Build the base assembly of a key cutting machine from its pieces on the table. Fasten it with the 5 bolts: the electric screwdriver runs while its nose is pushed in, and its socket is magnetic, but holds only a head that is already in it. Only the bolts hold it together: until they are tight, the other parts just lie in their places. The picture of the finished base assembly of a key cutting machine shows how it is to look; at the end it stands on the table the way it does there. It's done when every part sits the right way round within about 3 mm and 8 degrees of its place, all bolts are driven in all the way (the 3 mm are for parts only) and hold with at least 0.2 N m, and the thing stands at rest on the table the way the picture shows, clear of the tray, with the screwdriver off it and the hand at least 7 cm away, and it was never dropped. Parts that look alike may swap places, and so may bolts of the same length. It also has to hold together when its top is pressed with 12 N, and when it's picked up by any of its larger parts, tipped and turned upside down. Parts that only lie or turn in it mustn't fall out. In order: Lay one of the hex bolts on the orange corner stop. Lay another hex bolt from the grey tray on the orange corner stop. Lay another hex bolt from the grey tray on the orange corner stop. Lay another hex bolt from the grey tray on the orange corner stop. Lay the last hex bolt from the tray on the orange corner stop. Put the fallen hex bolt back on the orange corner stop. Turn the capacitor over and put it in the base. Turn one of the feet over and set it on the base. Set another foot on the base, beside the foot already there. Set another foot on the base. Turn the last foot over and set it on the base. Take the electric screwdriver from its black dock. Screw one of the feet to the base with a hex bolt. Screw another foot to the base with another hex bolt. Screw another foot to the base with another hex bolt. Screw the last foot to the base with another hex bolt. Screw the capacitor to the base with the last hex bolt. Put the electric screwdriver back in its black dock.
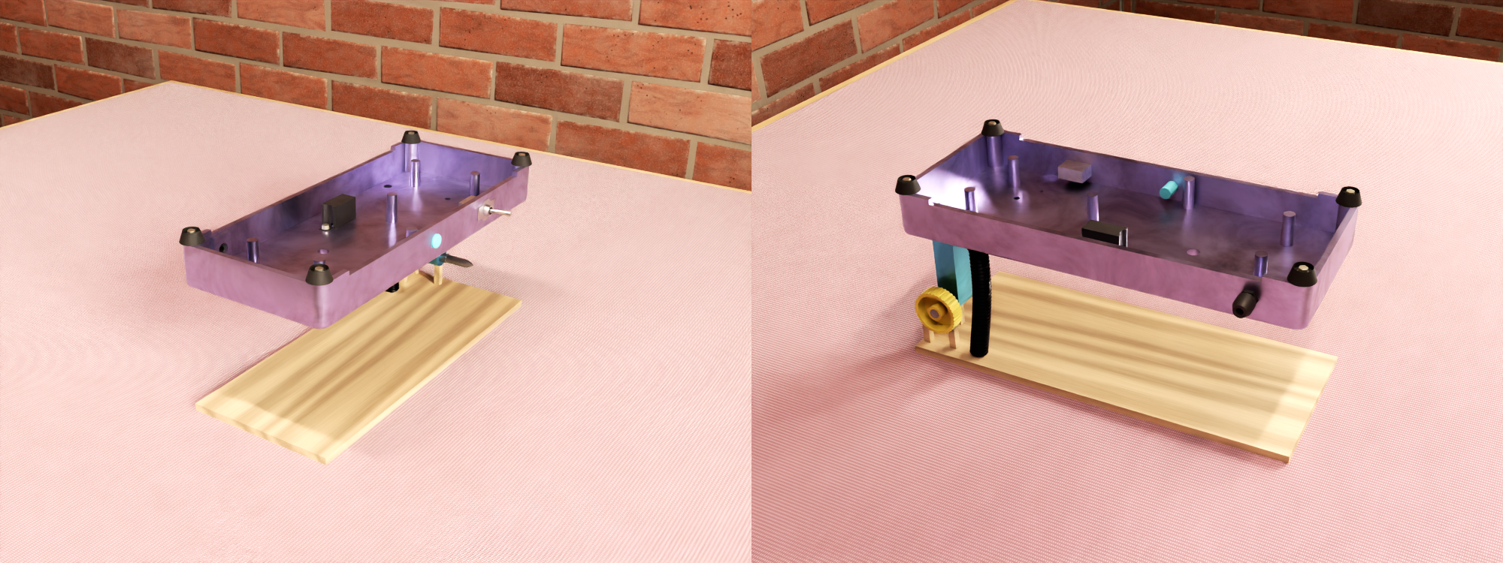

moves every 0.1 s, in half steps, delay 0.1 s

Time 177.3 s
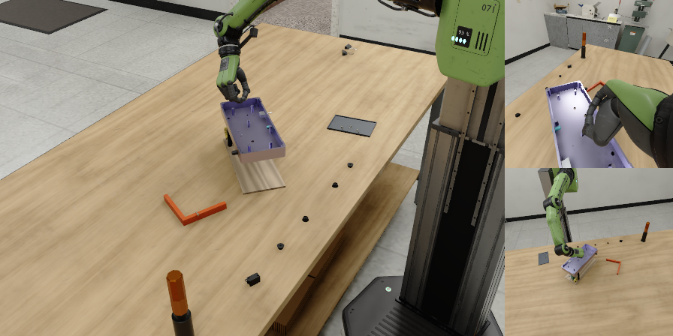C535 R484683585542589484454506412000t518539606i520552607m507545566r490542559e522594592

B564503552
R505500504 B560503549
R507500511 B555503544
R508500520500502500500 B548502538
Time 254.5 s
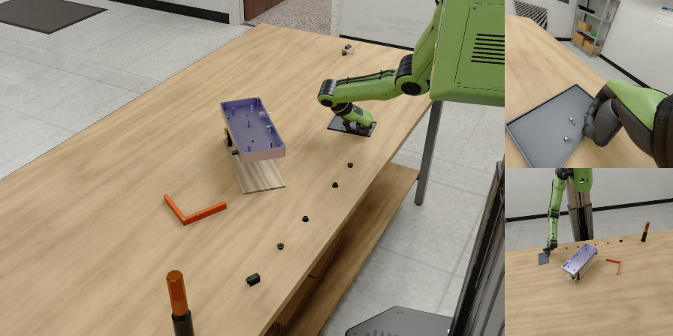C535 R579734623502596526600499495000t518538606i519551607m506544566r490542559e602655569

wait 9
R503502499
R502492501501498498500
R503476503501494498500
R506454517503486497500
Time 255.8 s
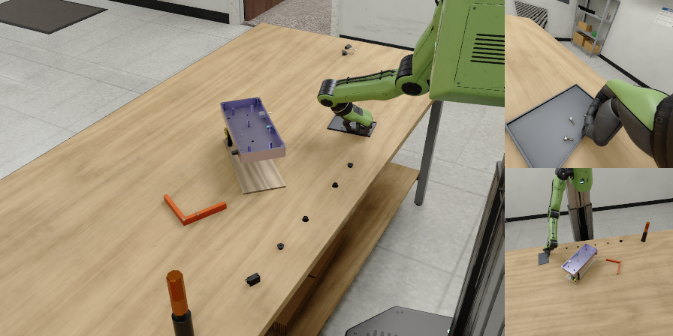C535 R579734623502596526600499496000t518538606i519551608m506544566r490542559e603656569

R512438532504480495500
R515432540505474493500
R514430542505468493500
R514430537503466491500
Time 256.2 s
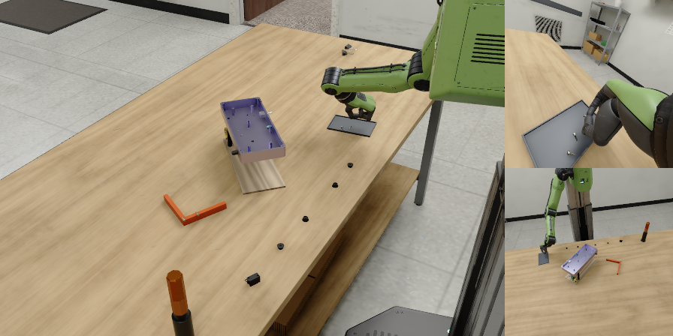C535 R581721629502596529599495510000t518538606i519551608m506544566r490542559e612654572

R512434532503468491500
R508436524503468491500t500503498
R504436518502468488500
R502438511500468487500
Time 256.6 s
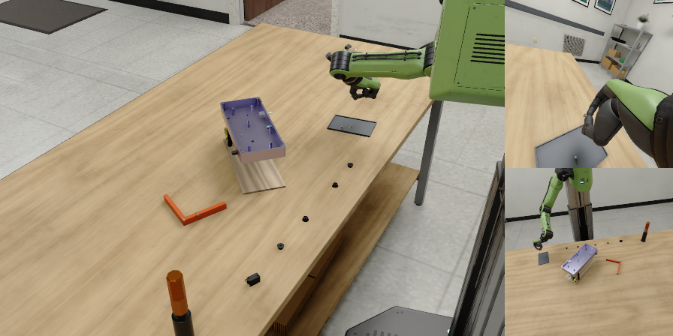C535 R583706636500595532593488535000t518538606i519551608m506544566r490542559e623648578

R500442506502468488500
R497446501502470488500
R497450497500472487500
R496458494500476487500
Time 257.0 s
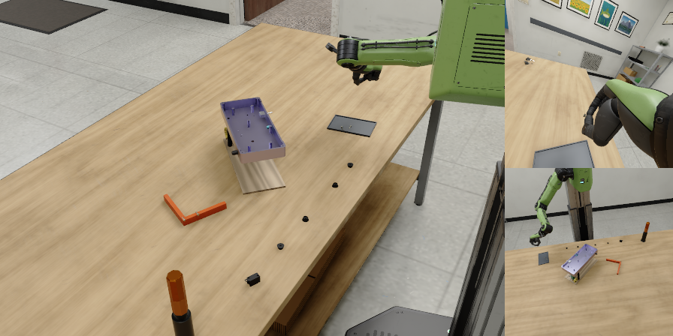C535 R583694638501594533580479556000t518538606i519551608m506544566r490542559e631642583

R498466495500480489500
R498474495501482492500
R498480495500486494500
R500490496
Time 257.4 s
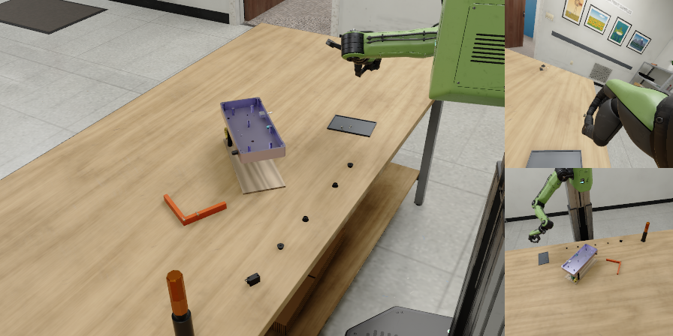C535 R582686636503594534568473568000t518538606i519551608m506544566r490542559e635637586

R501496498501498498500
hold
hold
hold
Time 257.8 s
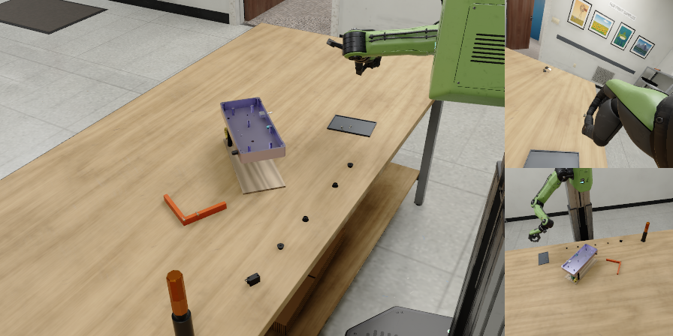C535 R583684636504594534565471570000t518538606i519551608m506544566r490542559e636636587

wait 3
B500500502
R494500498499498502500 B501500508
R484496496497496501500 B503500517
R474494495497494503500 B504500527
R466494494495492502500 B505500536
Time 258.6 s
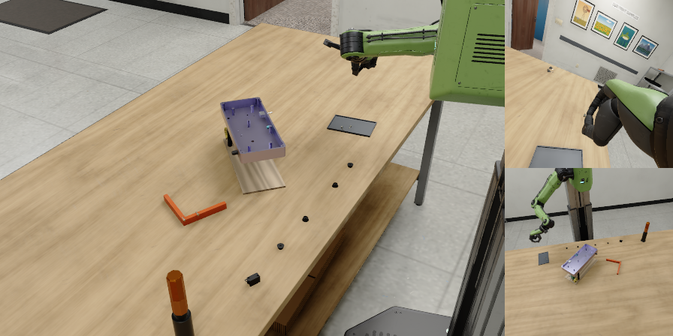C535 R577684635502594534563473573000t518538606i519551608m506544566r490542559e632637587

R465492491495490502500 B507500545
R467492490495490502500 B508500553
R470494489495492502500 B509500559
R474494488497492503500 B510501565
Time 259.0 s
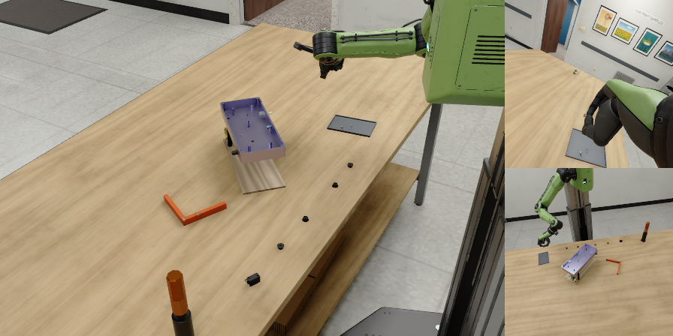C535 R547683626494595529547477585000t518538606i519551608m506544566r490542559e612638588

R477496487497492503500 B511501571
R479496488495494502500 B511501575
R485496490497496501500 B511501576
R491498490497496501500 B512501579
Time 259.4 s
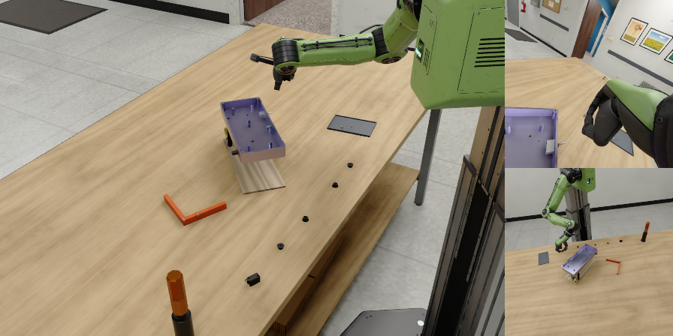C535 R508682606485596523524480595000t518538606i519551608m506544566r490542559e582640584

R493498491 B512501580
R494498493 B512501580
R499498497500498500500 B512501578
R502500501 B511501576
